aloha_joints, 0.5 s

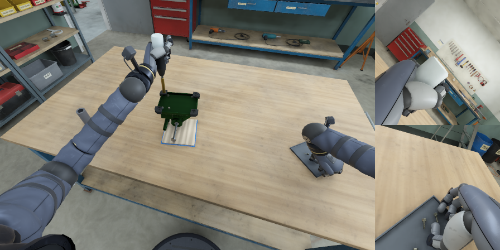R joints 56 53 -82 76 48 -96 161, 501 -499 2, 19 -15 -97, -61 -79 0, 11, tips 18 29 106, 17 66 108, 6 43 74, -10 40 66, -21 39 60. L joints 37 30 -31 104 -6 -29 132, 682 119 382, 60 -80 8, -78 -60 -15, 0, tips 36 -63 104, 19 -34 73, 6 -33 73, -9 -28 69, -21 -27 68. Torso joints 689. Base. Head 7 50. Camera 127 9 636, 64 8 -77, 12 -99 0
[0.644, 0.515, -0.549, 1.812, -0.106, -0.499, 2.298, 0.00, 0.036, -0.063, 0.104, 0.019, -0.034, 0.073, 0.006, -0.033, 0.073, -0.009, -0.028, 0.069, -0.021, -0.027, 0.068, 0.985, 0.927, -1.428, 1.319, 0.832, -1.674, 2.805, 0.11, 0.018, 0.029, 0.106, 0.017, 0.066, 0.108, 0.006, 0.043, 0.074, -0.010, 0.040, 0.066, -0.021, 0.039, 0.060, 0.689, 0.000, 0.000, 0.000, 0.123, 0.873]

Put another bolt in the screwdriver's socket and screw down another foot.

[0.647, 0.517, -0.553, 1.811, -0.105, -0.500, 2.296, 0.00, 0.034, -0.074, 0.096, 0.021, -0.044, 0.053, 0.005, -0.044, 0.052, -0.010, -0.042, 0.050, -0.022, -0.040, 0.047, 1.002, 0.921, -1.467, 1.304, 0.847, -1.651, 2.814, 0.11, 0.018, 0.029, 0.106, 0.017, 0.066, 0.108, 0.006, 0.043, 0.074, -0.010, 0.041, 0.066, -0.021, 0.039, 0.060, 0.689, 0.000, 0.000, 0.000, 0.122, 0.873]
